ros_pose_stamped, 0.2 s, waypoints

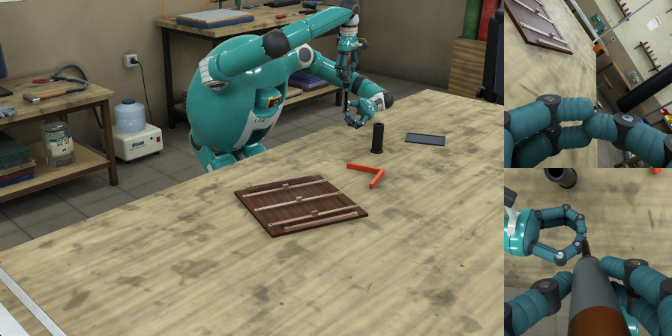R 467 76 285, 0 5 -100, 8 -100 -5, 20, tips 0 -19 145, 12 17 147, -12 20 147. L 467 86 122, -4 -100 -8, -63 -4 78, 0, tips 0 5 129, 12 -4 130, -12 -4 131. Base. Camera 1660 -1545 813, -66 63 -41, 69 72 -1
right_pose: {position: {x: 0.4668, y: 0.0760, z: 0.2851}, orientation: {x: -0.999, y: -0.042, z: -0.001, w: 0.023}}
right_gripper: {position: 0.0201}
right_thumb: {thumb_x: 0.0000, thumb_y: -0.0187, thumb_z: 0.1446}
right_index: {index_x: 0.0115, index_y: 0.0172, index_z: 0.1468}
right_middle: {middle_x: -0.0115, middle_y: 0.0198, middle_z: 0.1465}
left_pose: {position: {x: 0.4671, y: 0.0856, z: 0.1220}, orientation: {x: 0.688, y: -0.258, z: 0.212, w: 0.645}}
left_gripper: {position: 0.0000}
left_thumb: {thumb_x: 0.0000, thumb_y: 0.0050, thumb_z: 0.1288}
left_index: {index_x: 0.0115, index_y: -0.0043, index_z: 0.1301}
left_middle: {middle_x: -0.0115, middle_y: -0.0042, middle_z: 0.1307}
base: {forward: 0.0000, left: 0.0000, turn_left: 0.000}

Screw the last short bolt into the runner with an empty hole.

right_pose: {position: {x: 0.4661, y: 0.0755, z: 0.2865}, orientation: {x: -0.999, y: -0.036, z: -0.005, w: 0.027}}
right_gripper: {position: 0.0048}
right_thumb: {thumb_x: 0.0000, thumb_y: -0.0016, thumb_z: 0.1375}
right_index: {index_x: 0.0115, index_y: 0.0055, index_z: 0.1422}
right_middle: {middle_x: -0.0115, middle_y: 0.0022, middle_z: 0.1403}
left_pose: {position: {x: 0.4673, y: 0.0864, z: 0.1227}, orientation: {x: 0.688, y: -0.258, z: 0.212, w: 0.644}}
left_thumb: {thumb_x: 0.0000, thumb_y: 0.0036, thumb_z: 0.1284}
left_index: {index_x: 0.0115, index_y: -0.0035, index_z: 0.1298}
left_middle: {middle_x: -0.0115, middle_y: -0.0028, middle_z: 0.1301}
base: {forward: 0.0000, left: 0.0001, turn_left: 0.000}
